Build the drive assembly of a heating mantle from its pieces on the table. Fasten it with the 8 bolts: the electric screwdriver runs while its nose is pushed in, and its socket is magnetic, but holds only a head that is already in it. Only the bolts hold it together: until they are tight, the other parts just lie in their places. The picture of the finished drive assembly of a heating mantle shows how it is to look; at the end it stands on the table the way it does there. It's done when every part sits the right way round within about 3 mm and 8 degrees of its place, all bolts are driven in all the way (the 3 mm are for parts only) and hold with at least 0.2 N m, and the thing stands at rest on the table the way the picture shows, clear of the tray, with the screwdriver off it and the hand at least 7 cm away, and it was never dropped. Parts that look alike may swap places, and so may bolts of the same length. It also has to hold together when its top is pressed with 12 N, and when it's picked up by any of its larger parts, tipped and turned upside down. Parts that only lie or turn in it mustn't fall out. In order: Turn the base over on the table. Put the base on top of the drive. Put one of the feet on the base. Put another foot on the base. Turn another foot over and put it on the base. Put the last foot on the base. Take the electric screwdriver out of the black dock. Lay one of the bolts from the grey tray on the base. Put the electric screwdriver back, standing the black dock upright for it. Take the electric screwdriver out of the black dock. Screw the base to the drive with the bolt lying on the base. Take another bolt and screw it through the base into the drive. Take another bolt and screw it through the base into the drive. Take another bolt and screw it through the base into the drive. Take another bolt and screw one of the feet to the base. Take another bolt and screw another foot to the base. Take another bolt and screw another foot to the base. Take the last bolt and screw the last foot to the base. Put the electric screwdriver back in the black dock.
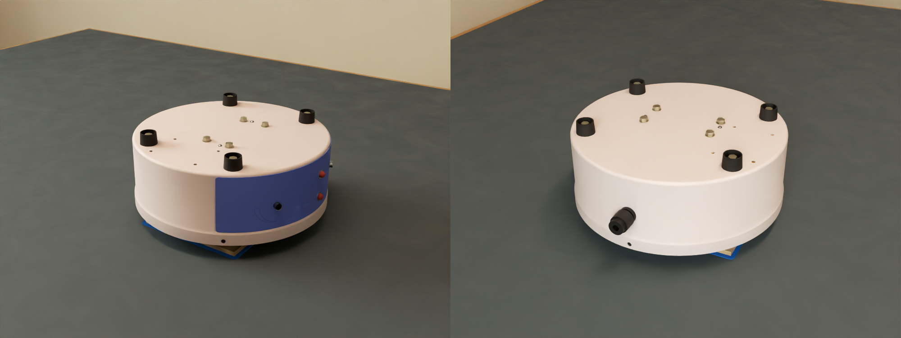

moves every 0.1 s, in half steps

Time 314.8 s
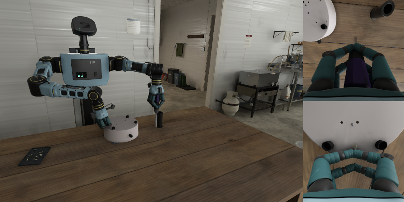C517 R436613488516598513560501420000t519496608i519503607m481504609r481497608e352551487 L511582507500600498586501551000t522507628i519494628m481496627r481507628e505540583

L495408495
L495408495
L493408495e494456476
L493410497e496446481
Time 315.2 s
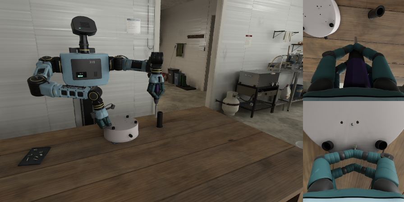C517 R436613488516598513560501420000t519496608i519503608m481504609r481497608e352551487 L510566506500600498586501551000t522507628i519494628m481496627r481507628e504534580

L493420505497498504500r500473483e498446498
Re502504500 L491434515492498509500
L495452527486498520500e509486536
L501470537479500526500t497485492i500527483m500523485
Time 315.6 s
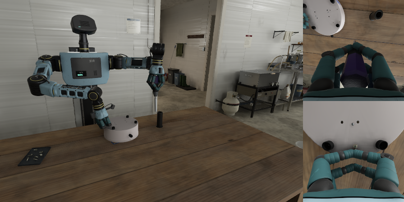C517 R436613488516598513560501420000t519496608i519503607m481504609r481497608e352550487 L509556508495600494585507552000t524505628i519493628m481499627r481507629e505528582

Ri500491493r500510492 L504480542475498532500t494485492i500529482m500521485r500472482
Ri500492494m500491492r500509493 L505490546474498538500
L501494547474498538500
L498498551472498537500
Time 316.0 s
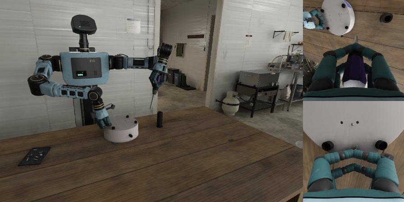C517 R436613488516598513560501420000t519496608i519503607m481504609r481497608e352550487 L510554516473593476580535549000t522505628i519495629m481499627r481506629e507529596

L496504550473498535500
L497508548473498535500
L495516538476498530500e493512568
L491522527481498525500
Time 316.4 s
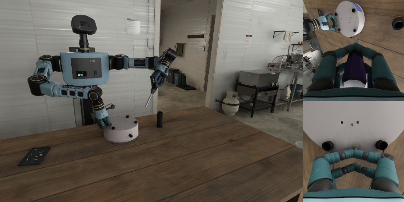C517 R436613488516598513560501420000t519496608i519503607m481504609r481497608e352550487 L509556523457581461570558542000t522505628i519496629m481499627r481505629e507531611

L486526509
L482524497495500507500
L485518493
hold
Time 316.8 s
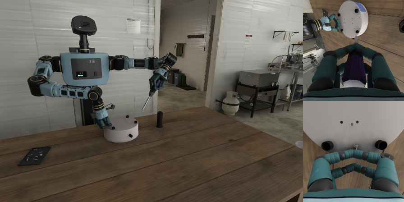C517 R436613488516598513560501420000t519496608i519503607m481504609r481497608e352551487 L507560523453578458567562540000t522506628i519496628m481499627r481505629e506532615

hold
hold
hold
hold
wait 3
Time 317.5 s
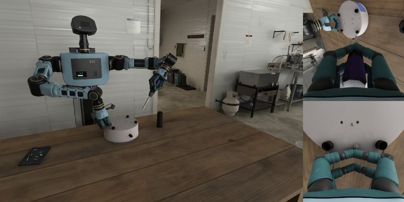C517 R436613488516598513560501420000t519496608i519503607m481504609r481497608e352551487 L507560523453578458567562540000t522506628i519496628m481499627r481505629e506532615

hold
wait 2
R498494502502500498500t500507495i500490493m500489491r500510492 L490498500
R500480502505500493500t500507494 L476498495
R503468507513500484500t500507495 L459498490
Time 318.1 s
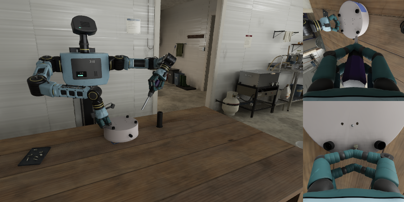C517 R436611488518597515560501420000t519496608i519503607m481504609r481497608e352550487 L505561522453578458567562540000t522506628i519496628m481499627r481505629e506532615

R508464512523500468500t500506495i500491493 L442498483498502500500
R515468517533500456500 L430498480
R521472518539500446500 L424496481498504500500
R524476521541500445500 L424496481
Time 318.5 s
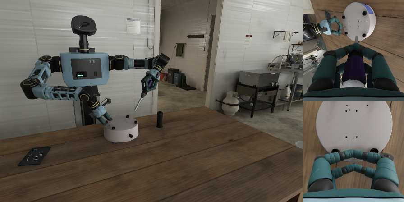C517 R440606491542585533560501420000t519496608i519503607m481504609r481497608e343555487 L493561519452578459568562539000t522506628i519496628m481499627r481505629e506532615

R524476525541500445500 L426496482498504500500
R520478522537500448500 L427498480
R515484517529502457500 L425498479498502500500
R510490510520502469500 L425500479498502500500t497484491m500522485r500473482
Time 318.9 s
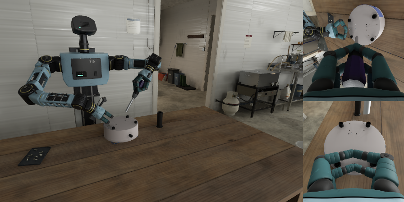C517 R444603495563561548561500420000t519496608i519503607m481504609r481497608e337564490 L480561515452578459569562537000t522506628i519496628m481499627r481505629e507533612

L429498480498502500500
R502496502505500493500 L432500481498504500500
L436504483
R498498502 L444510485498502500500
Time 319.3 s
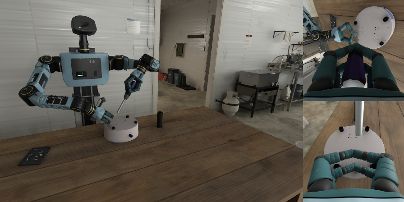C517 R445603496566556550560501420000t519496608i519503607m481504609r481497608e336566492 L470561511452577459570562536000t522506628i519496628m481499627r481505629e507535607

L456514485
L472514488
L485510495
hold
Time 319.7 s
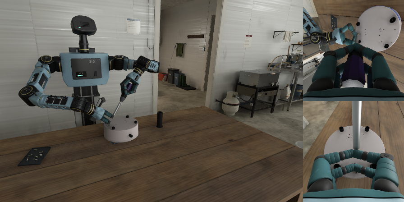C517 R445603496566556550560501420000t519496608i519503607m481504609r481497608e336566492 L464564509452577459570563535000t522506628i519496628m481499627r481505629e507537604

hold
hold
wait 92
L500494502
L505488505498502498500
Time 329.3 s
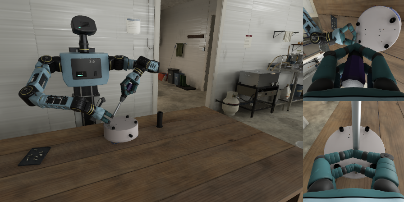C517 R445603496566556550560500420000t519496608i519503607m481504609r481497608e336566492 L464564509452577459570563535000t522506628i519496628m481499627r481505629e507537604

L511482508499504496500
L513478509501506494500
L513478507502508490500
L512480502503512484500
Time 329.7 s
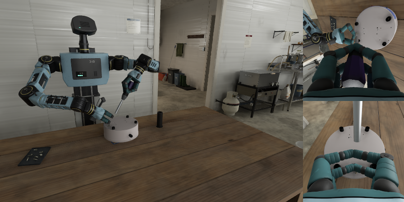C517 R445603496566556550560500420000t519496608i519503607m481504609r481497608e336566492 L467561510453579460573560533000t522506628i519496628m481499627r481505629e507536604

L510482500504516478500
L509482498505520474500e500488459
L509484496505522474500
L507484497507522475500
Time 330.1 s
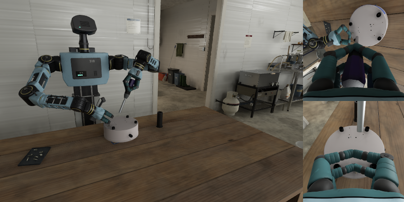C517 R445602496566556550560500420000t519496608i519503607m481504609r481497608e337566492 L469559510460586467584548525000t522506628i519496628m481499627r481505629e507534598

L507486497507522475500
L507486495507524475500
L507488495507524477500
L507490495509524477500
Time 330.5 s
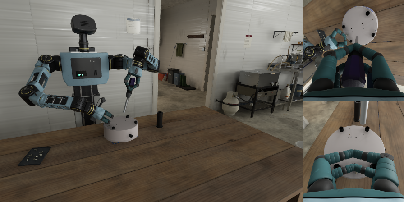C517 R445603496566556550560500420000t519496608i519503607m481504609r481497608e336566492 L471557509469592476593534514000t522506628i519496628m481499627r481505629e507532591

L507490495508524479500
L507492495510524480500
L507494497510524480500
L507494497510524480500
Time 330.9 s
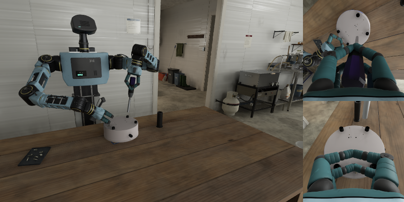C517 R445603496566556550560500420000t519496608i519503607m481504609r481497608e336566492 L474557509478597486598522502000t522506628i519496628m481499627r481505629e505531584

L508496502510524480500
L511496506509526483500
L520498514507528487500
L533496527504532491500
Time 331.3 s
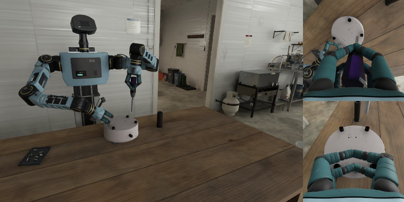C517 R445603496566556550560500420000t519496608i519503607m481504609r481497608e336566492 L476557509487599494598512487000t522506628i519496628m481499627r481505629e504529580

L546496537501536494500
L550494544500538498500
L550496546500538498500
L550498546500538498500
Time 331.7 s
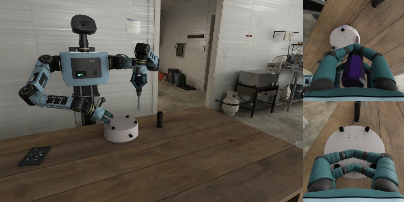C517 R445603496566556550560500420000t519496608i519503607m481504609r481497608e336566492 L485556516488599497593510465000t522506628i519496628m481499627r481505629e506529586

L548500544500540498500
L549500542500540498500
L549500542500538498500
L549500540500538498500
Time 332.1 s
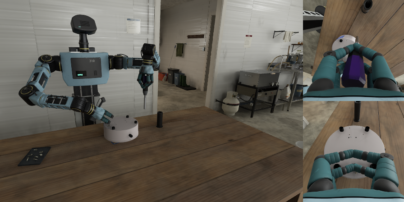C517 R445603496566556550560500420000t519496608i519503607m481504609r481497608e336566492 L495557524489599500582509444000t522506628i519496628m481499627r481505629e507529594

L549500540500538498500
L549498542500540500500
L548496544500540500500
L548496544502538500500
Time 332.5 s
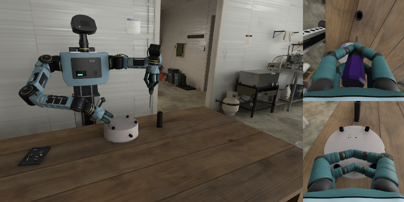C517 R445603496566556550560501420000t519496608i519503607m481504609r481497608e336566492 L505557531489599502566509425000t522506628i519496628m481499627r481505629e508529601

L548496546502538498500
L548496546500538500500
L546498546500540500500
L545502541500538500500
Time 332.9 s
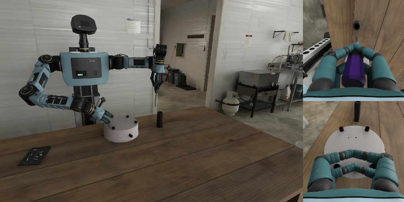C517 R445603496566556550560501420000t519496608i519503607m481504609r481497608e336566492 L513557538489599505549510413000t522506628i519496628m481499627r481505629e507529607

L538512534502534500500
L528524526502522500500
L517532518
L506534509
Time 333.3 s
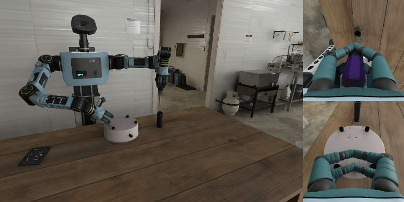C517 R445603496566556550560501420000t519496608i519503607m481504609r481497608e336566492 L520562544490599508532511406000t522506628i519496628m481499627r481505629e507529610

L499526506
L496514501
hold
hold
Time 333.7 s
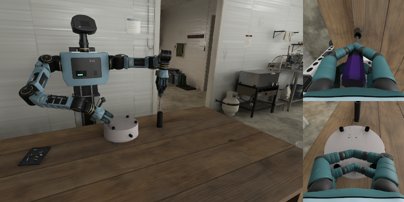C517 R445603496566556550560500420000t519496608i519503607m481504609r481497608e336566492 L520566544490599508532511406000t522506628i519496628m481499627r481505629e507530612

hold
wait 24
L498502502498502498500
L500514502
L500530502
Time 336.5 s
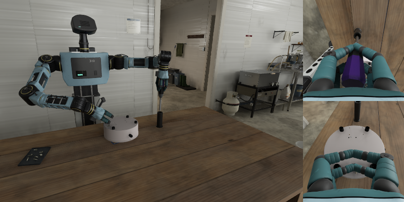C517 R445603496566556550560500420000t519496608i519503607m481504609r481497608e336566492 L521567544491599507531510406000t522506628i519496628m481499627r481505629e507530612

L500546502
L498558502
L498566502
L496572499
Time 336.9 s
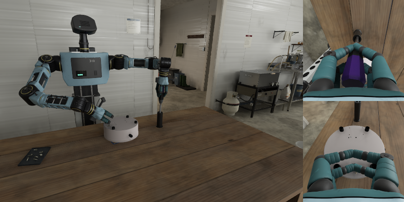C517 R445603496566556550560500420000t519496608i519503607m481504609r481497608e336566492 L521579544491599508531510406000t522506628i519496628m481499627r481505629e507531614

L498576500
L498564500
L497548504
L495526503
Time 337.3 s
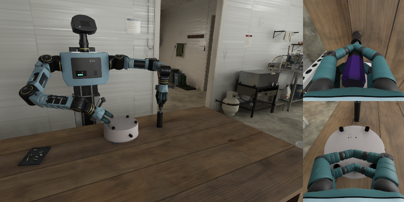C517 R445603496566556550560501420000t519496608i519503607m481504609r481497608e336566492 L521590544491599508531510406000t522506628i519496628m481499627r481505629e506533614

L495510503
hold
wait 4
L498500502
L498504502
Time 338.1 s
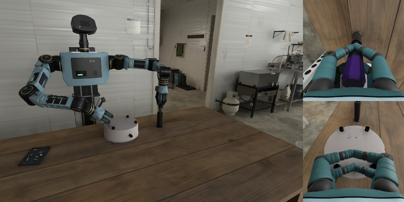C517 R445603496566556550560500420000t519496608i519503607m481504609r481497608e336566492 L521591544491599507531510406000t522506628i519496628m481499627r481505629e506534614

L498508502
L498510502
L498510500
L498510500
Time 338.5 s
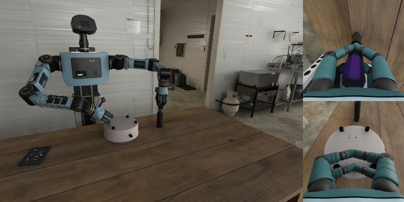C517 R445603496566556550560500420000t519496608i519503607m481504609r481497608e336566492 L521593544491599507531510406000t522506628i519496628m481499627r481505629e506534614

L498496502
L498496502
hold
hold
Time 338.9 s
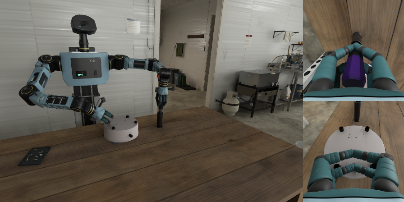C517 R445603496566556550560501420000t519496608i519503607m481504609r481497608e337566492 L521593544491599507531510406000t522505628i519496628m481499627r481505629e506534614

hold
hold
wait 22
L496498501
L496502501
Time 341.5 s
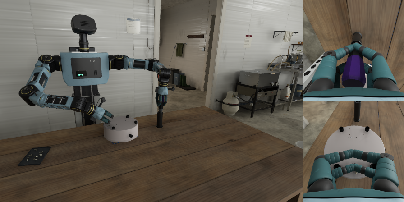C517 R445603496566556550560500420000t519496608i519503607m481504609r481497608e336566492 L521594544491599507531510406000t522505628i519496628m481499627r481505629e506534614

hold
hold
L498500500
hold
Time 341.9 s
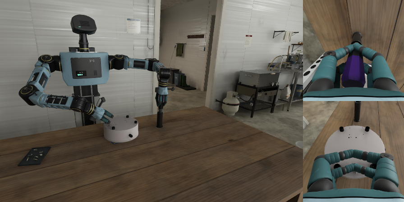C517 R445603496566556550560500420000t519496608i519503607m481504609r481497608e337566492 L521594544491599507531510406000t522505628i519496628m481499627r481505629e506534614

hold
L496498501
hold
hold
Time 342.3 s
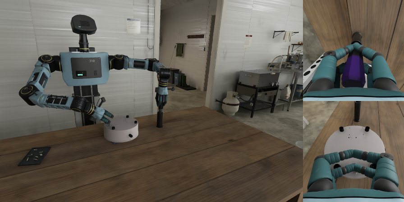C517 R445603496566556550560500420000t519496608i519503607m481504609r481497608e337566492 L521594544491599507531510406000t522505628i519496628m481499627r481505629e506534614

hold
hold
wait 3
Le498512498
hold
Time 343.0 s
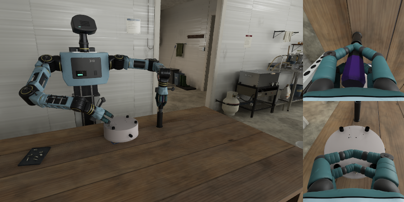C517 R445603496566556550560500420000t519496608i519503607m481504609r481497608e336566492 L521594544491599507531510406000t522505628i519496628m481499627r481505629e506535614

L498502502
L500500502
L500500502
hold
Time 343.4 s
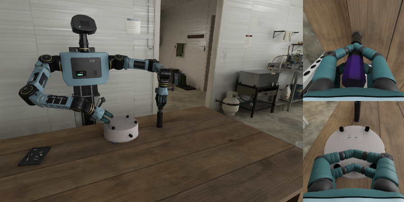C517 R445603496566556550560500420000t519496608i519503607m481504609r481497608e336565492 L521594544491599507531510406000t522506628i519496628m481499627r481505629e506536614

hold
hold
hold
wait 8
Le498512498
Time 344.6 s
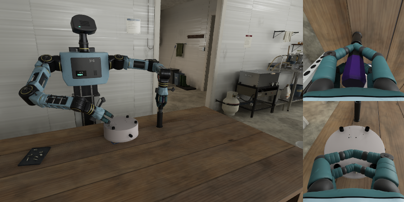C517 R445603496566556550560500420000t519496608i519503607m481504609r481497608e337565492 L521594544491599507531510406000t522506628i519496628m481499627r481505629e506536614

L498500502
L496502501
L494502499
hold
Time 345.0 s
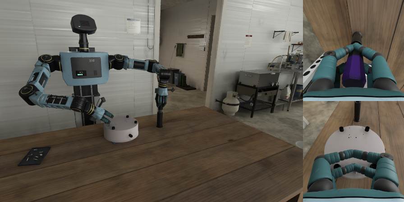C517 R445603496566556550560500420000t519496608i519503607m481504609r481497608e337565492 L521595544491599507531510406000t522506628i519496628m481499627r481505629e506537614

L496496499
hold
L498496502
hold
L498498502
L498500502
